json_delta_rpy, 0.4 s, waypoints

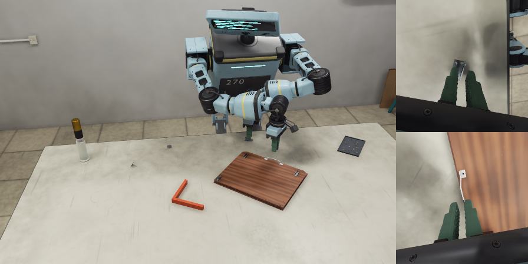R 560 46 83, 0 0 -100, 77 -63 0, 11. L 351 -21 24, 0 0 -100, -91 42 0, 14. Base. Camera 1870 -394 995, -85 7 -52, 10 99 -3

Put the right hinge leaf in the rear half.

{"right": {"position": {"x": 0.0, "y": 0.0, "z": -0.2}, "rotation": {"roll": 0.1, "pitch": 0.0, "yaw": 0.0}}, "left": {"position": {"x": -0.1, "y": 0.5, "z": -9.0}, "rotation": {"roll": -0.1, "pitch": 0.1, "yaw": -0.1}}, "base": {"forward": 0.0, "left": 0.2, "turn_left": 0.0}}
